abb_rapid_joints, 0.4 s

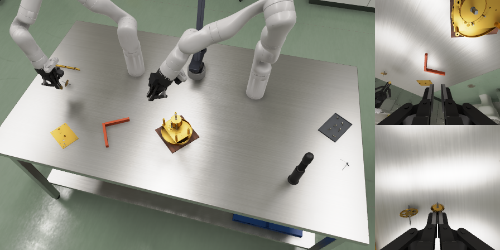R joints -74 40 -29 103 17 49 122, 320 -648 82, -1 15 -99, 100 -9 -2, 1. L joints 4 33 -65 107 50 32 134, 388 -105 242, 23 -49 -84, 76 63 -15, 13. Camera 1139 258 1235, -54 -15 -83, -25 97 -1
T_ROB_R: MoveAbsJ [-73.5,39.6,-29.0,103.4,16.8,49.1,122.1], vmax, fine, tool0;
T_ROB_R: g_MoveTo 1.3;
T_ROB_L: MoveAbsJ [3.9,32.6,-64.9,106.6,50.4,32.4,134.4], vmax, fine, tool0;
T_ROB_L: g_MoveTo 12.7;

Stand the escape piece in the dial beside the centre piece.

T_ROB_R: MoveAbsJ [-69.1,37.4,-33.2,107.3,13.7,52.5,120.5], vmax, fine, tool0;
T_ROB_R: g_MoveTo 0.1;
T_ROB_L: MoveAbsJ [10.3,29.3,-52.6,112.7,58.7,16.7,126.2], vmax, fine, tool0;
